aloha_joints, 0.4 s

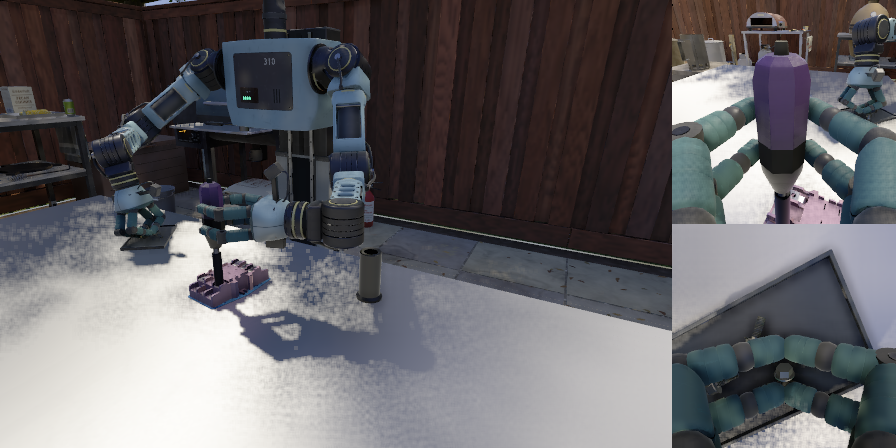R joints 41 37 -59 96 65 -82 34, 443 -115 2, -6 26 -96, 98 22 0, 0, tips 19 -6 109, 19 6 109, -19 7 108, -19 -6 108. L joints 27 16 21 63 93 -98 2, 554 245 160, 31 -95 -2, -95 -31 -1, 27, tips 19 20 130, 19 -23 131, -19 -23 131, -19 20 130. Torso joints 670. Base. Camera 998 734 375, -82 -47 -34, -50 87 1
[0.466, 0.276, 0.368, 1.095, 1.621, -1.708, 0.040, 0.24, 0.019, 0.020, 0.130, 0.019, -0.023, 0.131, -0.019, -0.023, 0.131, -0.019, 0.020, 0.130, 0.708, 0.648, -1.028, 1.676, 1.135, -1.424, 0.597, 0.00, 0.019, -0.006, 0.109, 0.019, 0.006, 0.109, -0.019, 0.007, 0.108, -0.019, -0.006, 0.108, 0.670, 0.000, 0.000, 0.000]

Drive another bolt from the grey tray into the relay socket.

[0.468, 0.278, 0.366, 1.076, 1.617, -1.708, 0.027, 0.11, 0.019, -0.005, 0.118, 0.018, 0.015, 0.112, -0.020, 0.016, 0.109, -0.020, -0.018, 0.107, 0.708, 0.645, -1.028, 1.670, 1.136, -1.422, 0.593, 0.00, 0.019, -0.003, 0.107, 0.019, 0.003, 0.106, -0.019, 0.004, 0.107, -0.019, -0.003, 0.107, 0.669, 0.000, 0.000, 0.000]
